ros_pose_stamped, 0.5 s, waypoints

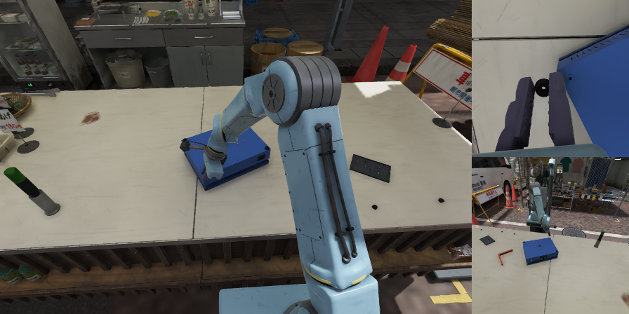R 522 258 116, -8 41 -91, 98 18 0, 16. Base. Camera 20 180 704, 69 -4 -72, -6 -100 0
pose: {position: {x: 0.5219, y: 0.2580, z: 0.1162}, orientation: {x: -0.624, y: -0.752, z: -0.137, w: 0.164}}
gripper: {position: 0.0160}
base: {forward: 0.0000, left: 0.0000, turn_left: 0.000}

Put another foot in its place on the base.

pose: {position: {x: 0.5462, y: 0.2626, z: 0.1062}, orientation: {x: -0.623, y: -0.752, z: -0.138, w: 0.164}}
gripper: {position: 0.0121}
base: {forward: 0.0000, left: 0.0001, turn_left: 0.000}
